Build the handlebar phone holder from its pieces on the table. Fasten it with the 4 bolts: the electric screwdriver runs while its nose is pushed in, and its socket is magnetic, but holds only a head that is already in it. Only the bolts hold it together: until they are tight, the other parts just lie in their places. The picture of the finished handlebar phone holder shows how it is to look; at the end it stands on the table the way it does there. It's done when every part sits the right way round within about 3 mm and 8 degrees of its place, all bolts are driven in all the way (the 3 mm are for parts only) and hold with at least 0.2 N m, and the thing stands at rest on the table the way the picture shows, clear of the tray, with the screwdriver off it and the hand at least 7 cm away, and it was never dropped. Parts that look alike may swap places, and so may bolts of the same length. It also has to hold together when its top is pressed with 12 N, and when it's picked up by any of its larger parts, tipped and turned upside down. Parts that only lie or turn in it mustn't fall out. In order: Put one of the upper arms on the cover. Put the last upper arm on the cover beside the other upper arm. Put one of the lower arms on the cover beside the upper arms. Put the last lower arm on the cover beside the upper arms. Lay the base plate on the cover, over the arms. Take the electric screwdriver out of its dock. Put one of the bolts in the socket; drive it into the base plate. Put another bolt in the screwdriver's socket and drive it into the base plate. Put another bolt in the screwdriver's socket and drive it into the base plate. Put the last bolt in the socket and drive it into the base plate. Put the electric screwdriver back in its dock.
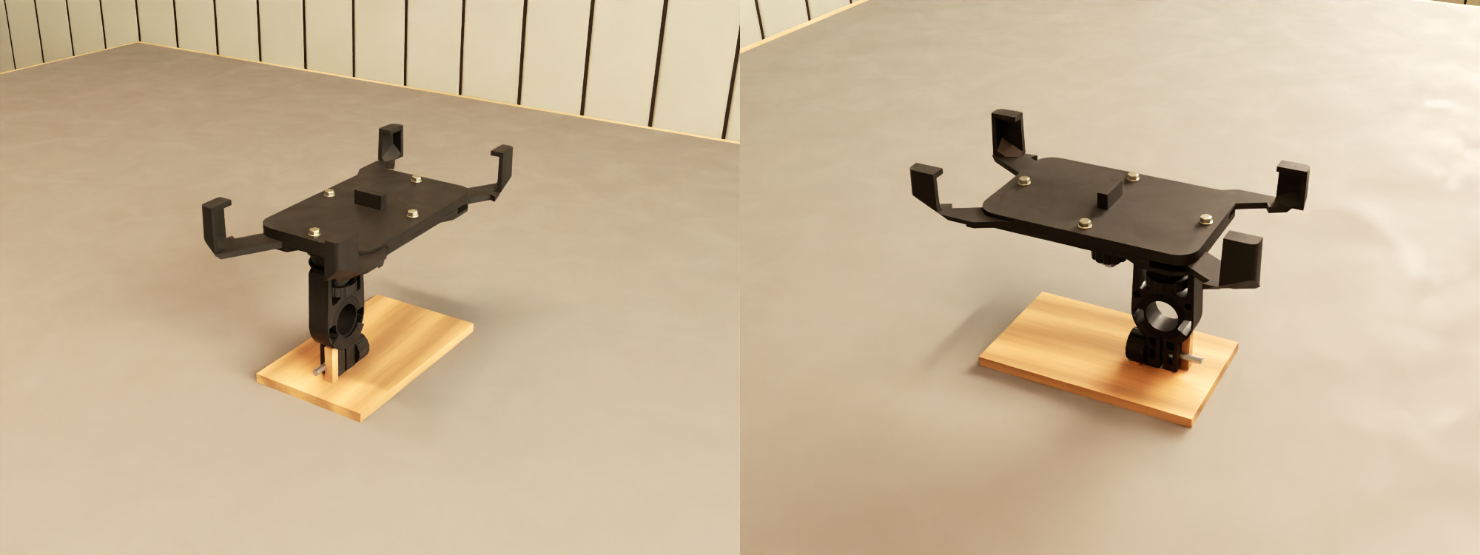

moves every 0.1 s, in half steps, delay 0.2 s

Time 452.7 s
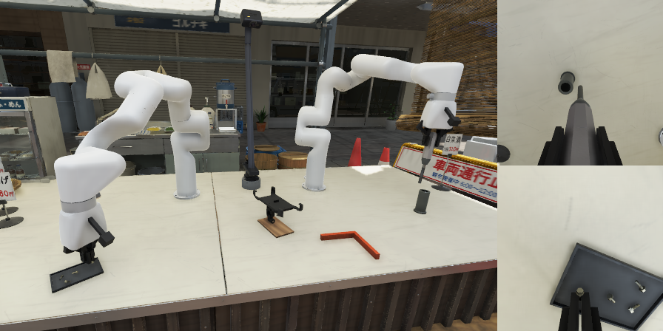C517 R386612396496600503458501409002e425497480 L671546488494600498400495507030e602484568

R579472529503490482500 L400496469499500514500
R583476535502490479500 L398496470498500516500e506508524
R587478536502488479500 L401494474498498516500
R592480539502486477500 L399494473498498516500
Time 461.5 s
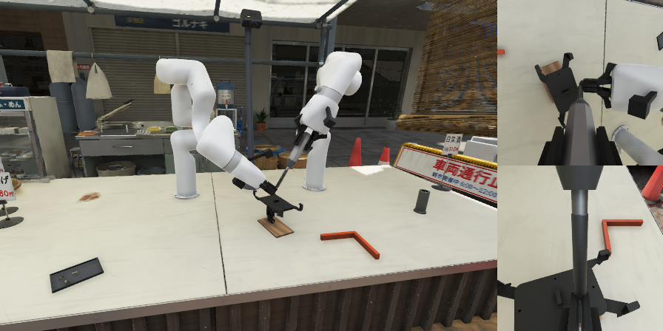C517 R517581446578561515519500402002e431482513 L540541451457590491413456479030e592481559

L496498500508482501500
hold
hold
hold
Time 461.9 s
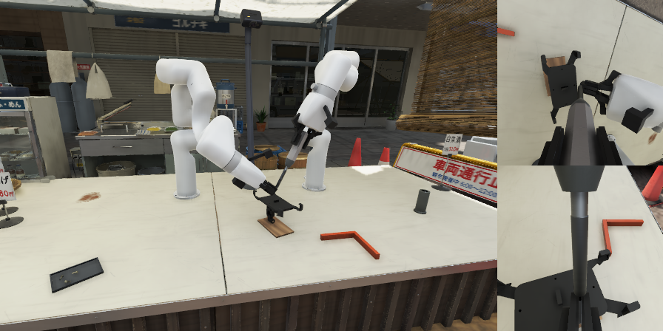C517 R517581446578561515519500402002e431482513 L538540451460591492417461461030e591481559

hold
R502500501500500500514
R502500501500500500503
hold
L500498500
hold
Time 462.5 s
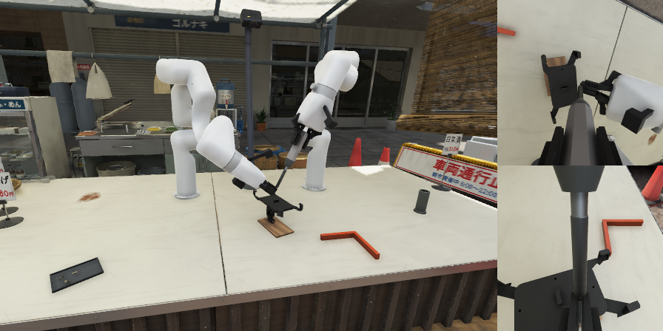C517 R517581446578561515519500402009e431482513 L538541451460591492417460461030e591481558

hold
hold
hold
hold
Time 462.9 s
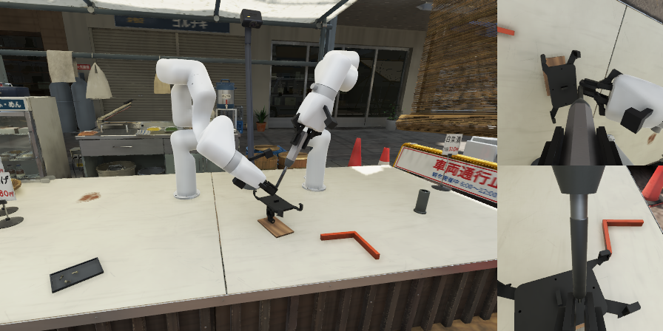C517 R517581446578561515519500402008e431482513 L538541451460591492417460461030e591481559

hold
hold
hold
hold
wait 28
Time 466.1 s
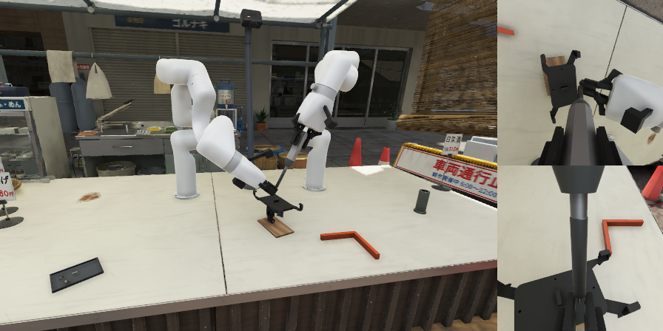C517 R517581446578561515519500402008e431482513 L538541451460591492417460461030e591481559

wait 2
R498498499
R496496499 L502496501
R491490496 L504496500501500498500
R486486497 L505496498500500496500
R482482497499502502500 L503496499500502496500
R480482501502506505500
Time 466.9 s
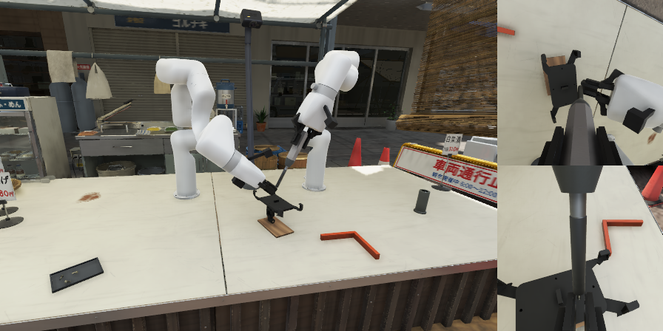C517 R516580446578561515518500402008e430482515 L539540451461592492417461461030e591481558

R483482504503514508540
R489490511506520513540
R500498517508528518540
R505504521508536523540
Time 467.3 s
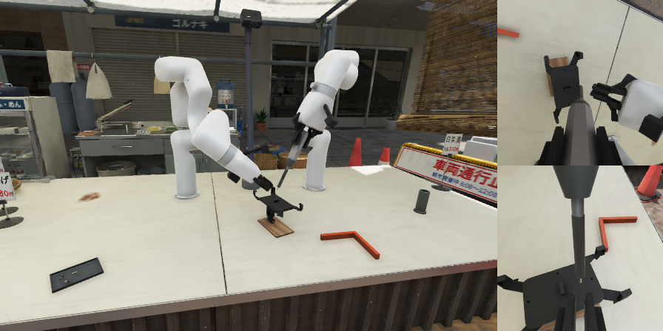C517 R512576446576564510511502401010e427481521 L539540450462592492416462462030e591481558

R509510525508542523540
R511512526506546522540
R509514527505548519540
R509512527502548516539
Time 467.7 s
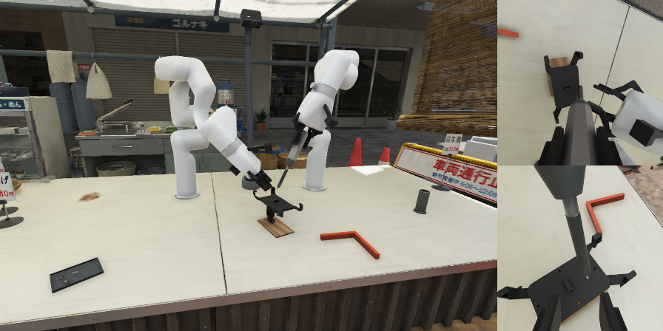C517 R513577451566575495484509402046e424481529 L539540450462592492416462462030e591481558

R509512525500548515500
R511510526499550513500
R512508524496552509500 L497498497500500494500
R511508526496550505500 L493498491502500484500
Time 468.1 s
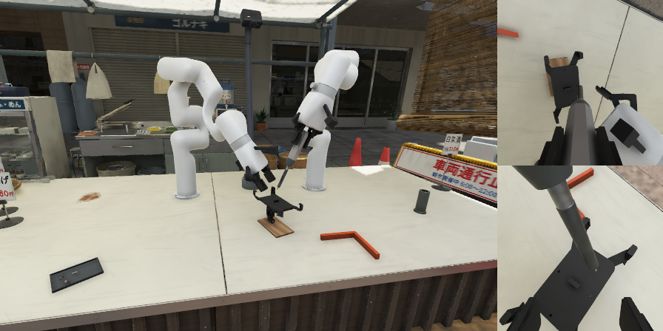C517 R515580456552582476450507414081e425481534 L539540450462592492416462462030e591481558

R511510528495548502500 L484500487506504474500
R506514522493544502500 L475504482506504468500
R507518520493538502500 L469508481505504465500
R506518513496528500500 L471512482504504467500
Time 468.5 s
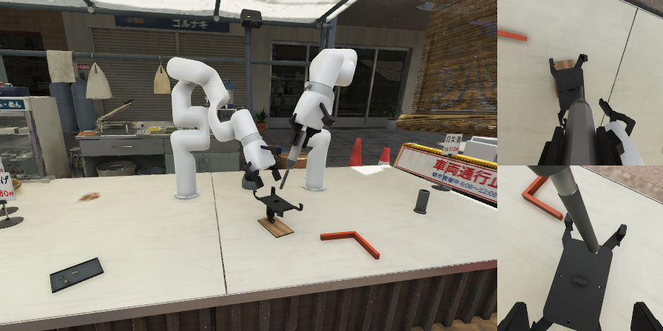C517 R517582461537583458422502437089e433485548 L537540448475597495411475462030e585481551

R506520507496518500500 L479514483504504474500
R504522500497510501500 L485518490503504482500
R505522498498504499500 L491520494502502490500
R504518495 L497522497
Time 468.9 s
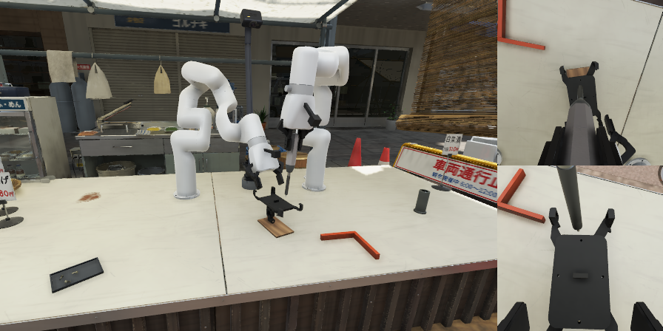C517 R518586463528581449412500452089e441490556 L532543445497600499407497464030e577483542

R503514497 L500522500
R503508497 L500516500
R501504498 L500510500
L500508500
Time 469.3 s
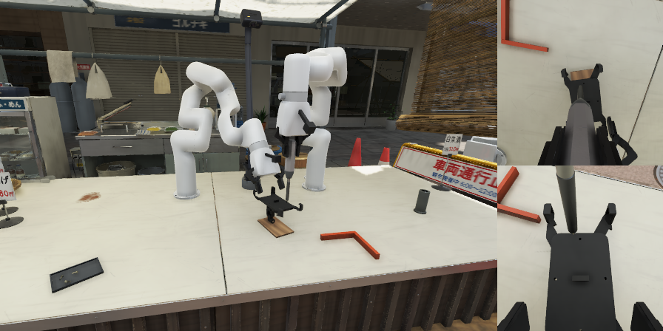C517 R519590462527581448412500453089e444490554 L531548444500600500406500465030e576483541

L500502500
hold
hold
hold
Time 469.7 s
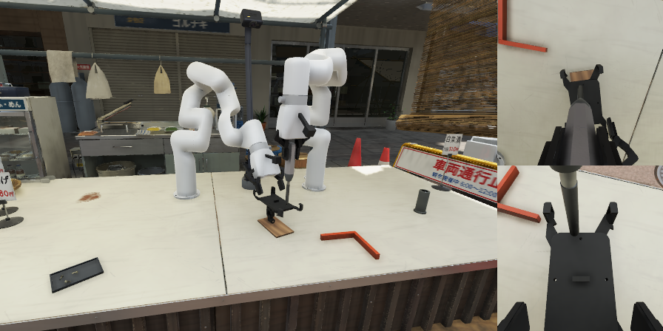C517 R519590462528581448412500453089e444489554 L531550444499600500406499465030e576483541

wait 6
R500502500
R501504498
R501510496
R503516493499500502500
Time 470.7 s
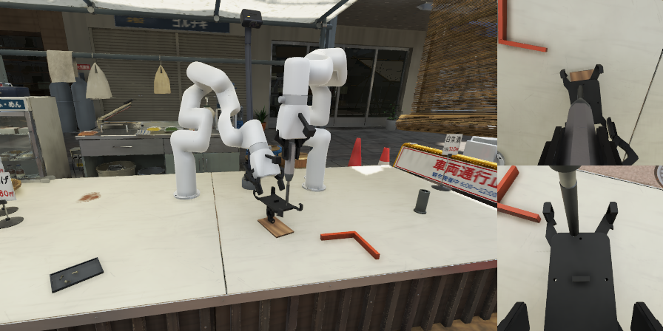C517 R519590462527581448412500453089e445489553 L531550444499600500406499465030e576483541

R504520491
R506522490
R506522491
R506518491
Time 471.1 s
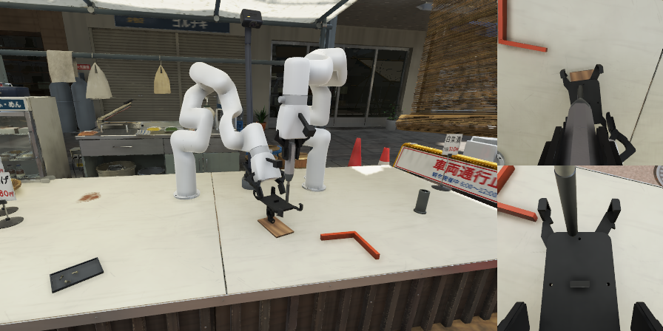C517 R520594460526581448412499453089e449490550 L531550444499600500406499465030e576483541

R503514493
R502510494
R503508497
hold
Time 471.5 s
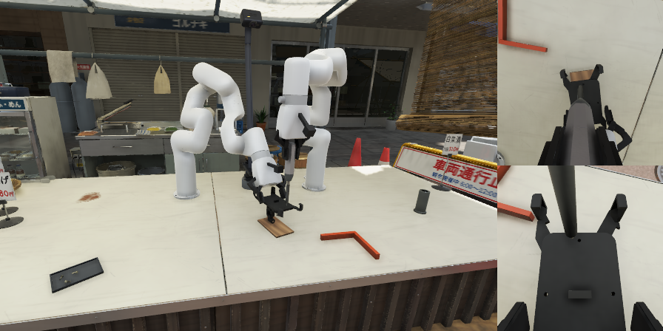C517 R521598459527581448412499453089e452490547 L531550444499600500406499465030e576483541

hold
hold
R500500500500500500480
hold
hold
